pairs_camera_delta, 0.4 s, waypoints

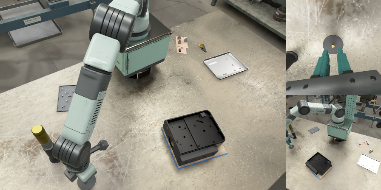R -200 275 728, -8 60 79, 77 55 -34, 22. Camera 829, 8 -60 -80

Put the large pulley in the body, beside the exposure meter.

position x=-4 y=+28 z=+38
